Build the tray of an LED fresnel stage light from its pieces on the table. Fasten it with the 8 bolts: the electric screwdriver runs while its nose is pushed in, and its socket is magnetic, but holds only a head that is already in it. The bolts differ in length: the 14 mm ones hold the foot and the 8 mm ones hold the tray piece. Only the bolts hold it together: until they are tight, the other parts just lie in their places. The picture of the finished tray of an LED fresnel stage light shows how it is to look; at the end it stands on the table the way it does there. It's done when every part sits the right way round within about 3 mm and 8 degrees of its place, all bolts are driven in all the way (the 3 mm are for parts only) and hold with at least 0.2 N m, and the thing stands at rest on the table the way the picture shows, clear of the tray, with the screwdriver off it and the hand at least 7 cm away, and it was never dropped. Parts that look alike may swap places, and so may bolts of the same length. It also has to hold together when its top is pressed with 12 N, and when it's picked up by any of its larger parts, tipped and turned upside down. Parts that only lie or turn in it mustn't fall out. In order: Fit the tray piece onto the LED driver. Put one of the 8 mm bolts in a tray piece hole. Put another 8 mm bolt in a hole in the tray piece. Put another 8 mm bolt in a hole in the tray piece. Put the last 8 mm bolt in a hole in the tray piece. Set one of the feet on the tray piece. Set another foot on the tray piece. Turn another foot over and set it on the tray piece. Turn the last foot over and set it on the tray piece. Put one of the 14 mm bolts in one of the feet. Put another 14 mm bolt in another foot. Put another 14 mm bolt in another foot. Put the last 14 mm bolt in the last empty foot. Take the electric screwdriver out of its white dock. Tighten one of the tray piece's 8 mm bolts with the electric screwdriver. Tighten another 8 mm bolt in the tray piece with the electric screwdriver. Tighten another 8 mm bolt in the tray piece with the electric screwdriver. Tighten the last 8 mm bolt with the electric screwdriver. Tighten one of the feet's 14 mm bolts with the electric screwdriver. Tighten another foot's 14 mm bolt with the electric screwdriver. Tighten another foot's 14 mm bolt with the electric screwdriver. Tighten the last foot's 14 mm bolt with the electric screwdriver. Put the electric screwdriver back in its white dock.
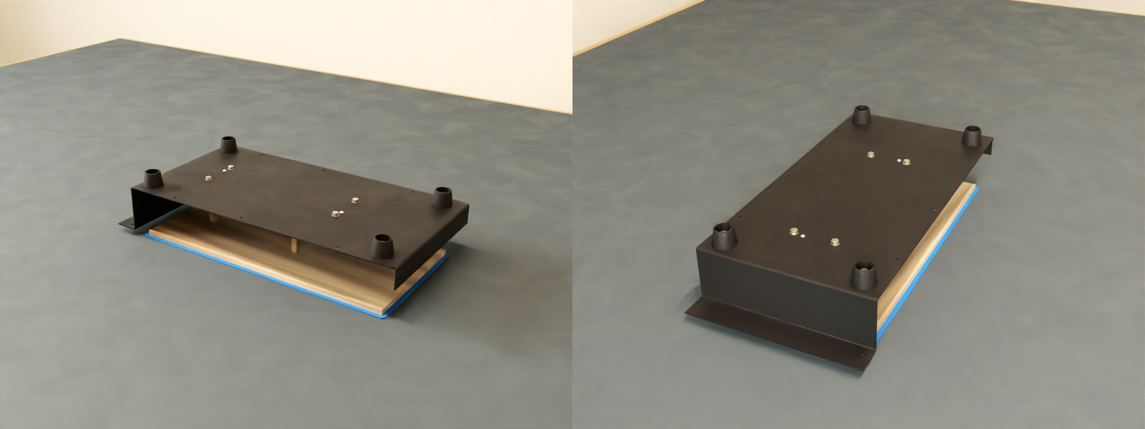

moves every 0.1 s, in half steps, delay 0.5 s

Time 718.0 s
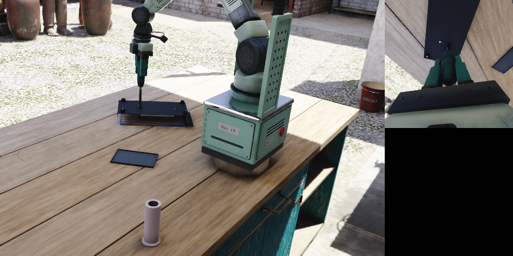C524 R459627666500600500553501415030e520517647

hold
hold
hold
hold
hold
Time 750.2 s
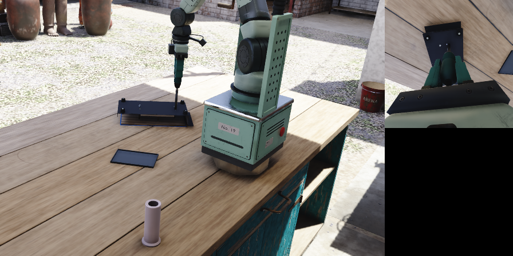C524 R496626670500600500518500402030e540505642

hold
R502508500
hold
hold
hold
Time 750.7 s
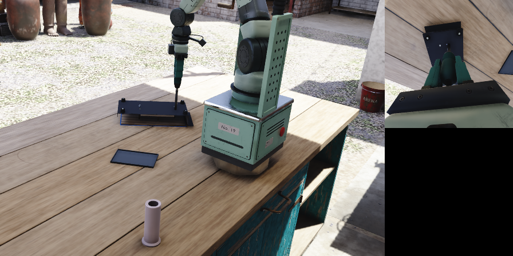C524 R496627670500600500518500402030e540505642

hold
hold
hold
hold
hold
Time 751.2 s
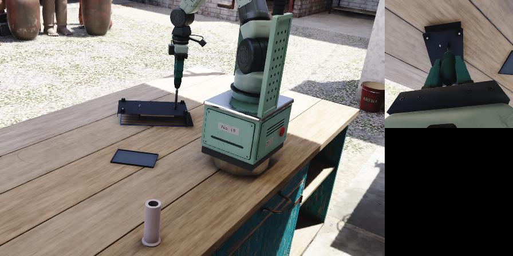C524 R496627670500600500518500402030e540505642

hold
hold
hold
hold
hold
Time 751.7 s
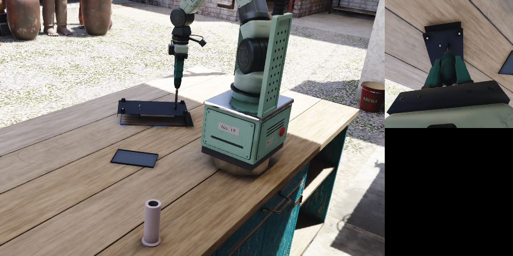C524 R496627670500600500518500402030e540505642

hold
hold
hold
hold
hold
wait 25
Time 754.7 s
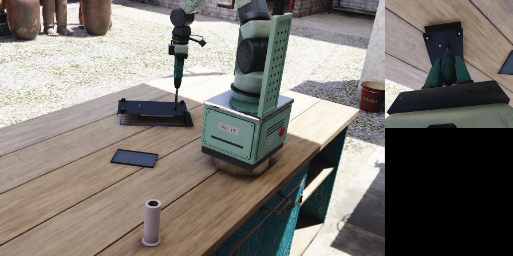C524 R496627670500600500518500402030e540505642

hold
hold
hold
hold
hold
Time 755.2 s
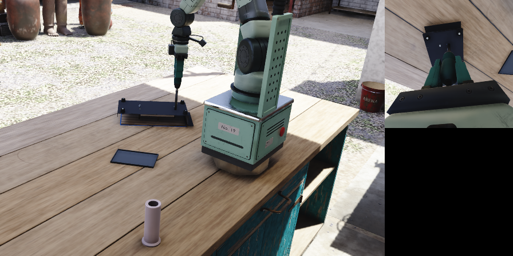C524 R496627670500600500518500402030e540505642

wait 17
R500506500
R500502500
R502496500
R504490500
R506484495500498500500
R511472491500492498500
R519466484500488498500
R528468475500482500500
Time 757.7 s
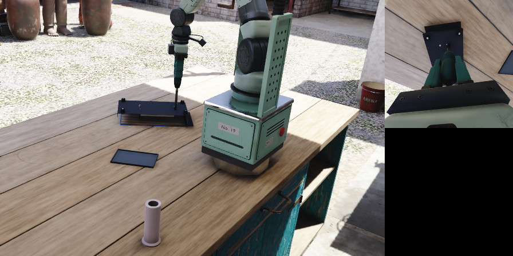C524 R496627670500600500518500402030e540505642

R533474469500478500500
R531480471500480498500
R526486475500484498500
R517494484500490500500
R507498491500494500500
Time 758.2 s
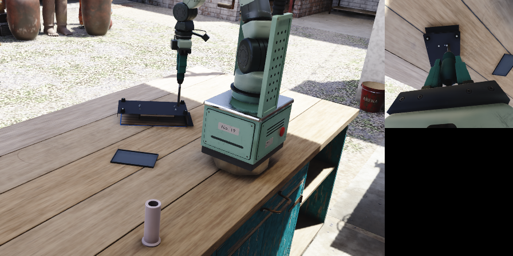C524 R499620668500600500524500403030e543502638

R504500496
hold
hold
hold
hold
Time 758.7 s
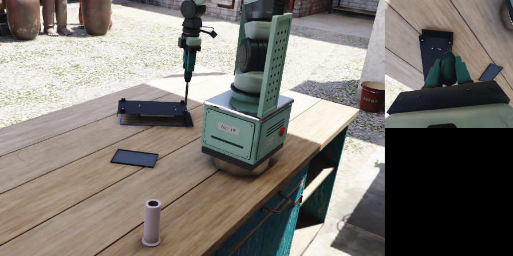C524 R506617661500600500538500408030e549497629

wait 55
R500502500
R498506500
R500512500
R500518500
R500516498
R500510498
R500506500
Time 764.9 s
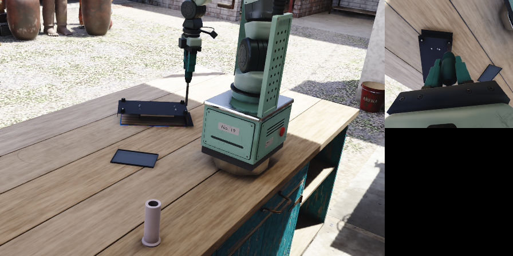C524 R506617661501600500539500408030e549497629

R498504500
R498502500
R500500500
R500500500
R500502500
